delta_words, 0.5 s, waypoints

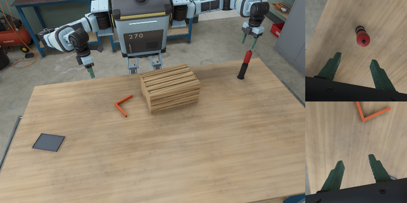R -369 664 858, 0 100 1, 48 1 -88, 52. L 551 662 1083, -1 100 0, 48 0 -88, 62. Base. Camera 931, -3 73 69, 100 4 0

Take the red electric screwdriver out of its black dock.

R right 0 L right 35 down 21 away 5 tipright 1 B500500500
